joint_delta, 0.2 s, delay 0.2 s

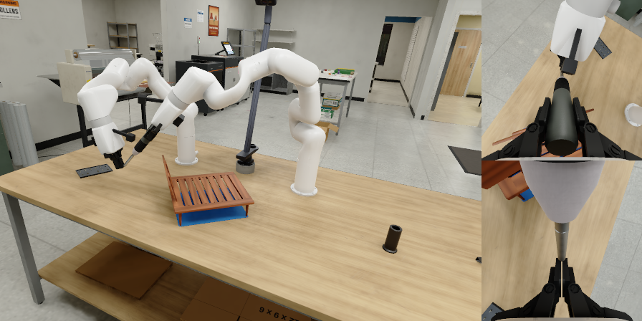R joints 110 -46 -97 109 -29 69 -82, 560 -296 183, -8 30 -95, 97 25 0, 2. L joints 40 15 2 97 33 38 -38, 523 -154 321, 16 -62 -77, -87 -46 18, 32. Camera 1315 540 646, -85 -37 -38, -42 91 5

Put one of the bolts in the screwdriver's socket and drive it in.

R500499499501499499500515 L502497499504498492502468
